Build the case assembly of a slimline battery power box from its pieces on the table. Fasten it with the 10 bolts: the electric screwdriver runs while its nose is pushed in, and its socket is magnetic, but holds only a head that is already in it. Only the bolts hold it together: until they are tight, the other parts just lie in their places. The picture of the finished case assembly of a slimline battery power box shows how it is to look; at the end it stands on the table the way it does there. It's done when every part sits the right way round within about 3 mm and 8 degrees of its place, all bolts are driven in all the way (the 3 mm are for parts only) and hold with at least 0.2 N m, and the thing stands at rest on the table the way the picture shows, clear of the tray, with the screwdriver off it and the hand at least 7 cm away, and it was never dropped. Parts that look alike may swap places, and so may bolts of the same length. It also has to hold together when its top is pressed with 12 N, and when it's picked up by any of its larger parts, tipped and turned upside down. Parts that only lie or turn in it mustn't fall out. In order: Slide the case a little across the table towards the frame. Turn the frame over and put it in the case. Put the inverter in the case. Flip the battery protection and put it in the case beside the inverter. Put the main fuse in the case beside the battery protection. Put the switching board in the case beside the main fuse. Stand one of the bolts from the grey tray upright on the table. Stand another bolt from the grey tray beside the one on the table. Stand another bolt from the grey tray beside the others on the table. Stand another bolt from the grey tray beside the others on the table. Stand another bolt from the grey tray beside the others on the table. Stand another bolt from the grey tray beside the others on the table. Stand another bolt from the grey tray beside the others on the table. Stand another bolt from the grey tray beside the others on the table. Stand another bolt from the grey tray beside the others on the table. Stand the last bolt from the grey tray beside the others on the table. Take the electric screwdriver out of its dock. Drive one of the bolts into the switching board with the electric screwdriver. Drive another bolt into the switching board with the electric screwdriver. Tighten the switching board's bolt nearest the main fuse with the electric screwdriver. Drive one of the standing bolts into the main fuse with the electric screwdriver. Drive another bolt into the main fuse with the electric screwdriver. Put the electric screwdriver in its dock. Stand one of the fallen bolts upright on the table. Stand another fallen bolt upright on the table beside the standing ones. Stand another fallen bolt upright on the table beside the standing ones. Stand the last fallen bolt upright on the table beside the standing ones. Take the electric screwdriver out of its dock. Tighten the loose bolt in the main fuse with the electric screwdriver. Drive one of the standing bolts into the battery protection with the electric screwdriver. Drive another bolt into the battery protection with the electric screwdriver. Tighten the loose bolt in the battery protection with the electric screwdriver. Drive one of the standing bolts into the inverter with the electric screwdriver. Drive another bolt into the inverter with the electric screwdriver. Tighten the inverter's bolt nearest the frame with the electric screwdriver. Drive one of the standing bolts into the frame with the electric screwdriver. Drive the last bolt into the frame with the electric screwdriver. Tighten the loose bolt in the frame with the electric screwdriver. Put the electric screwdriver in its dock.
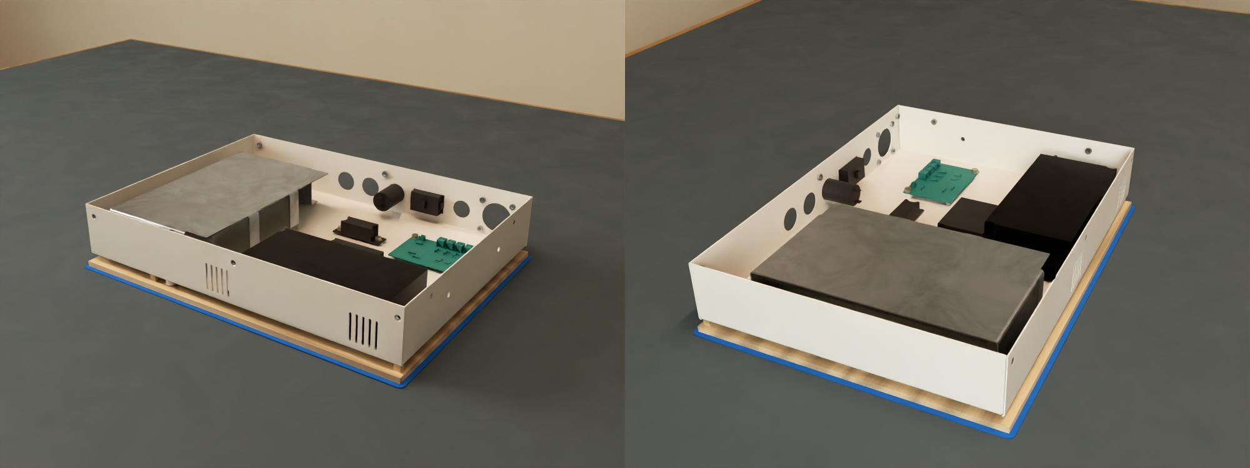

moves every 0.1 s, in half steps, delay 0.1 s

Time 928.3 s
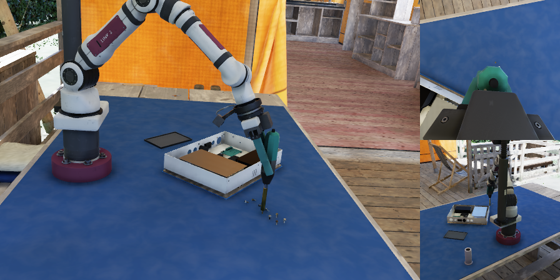C521 R546608492543590488473500404034

hold
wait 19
R500500500
hold
hold
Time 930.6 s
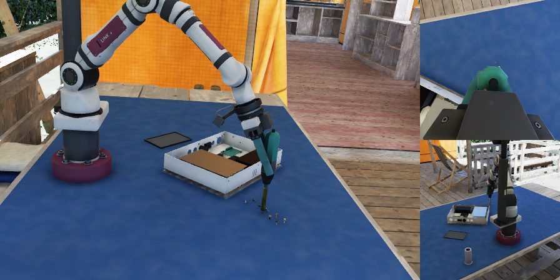C521 R546608492543590488473500404034

hold
hold
hold
hold
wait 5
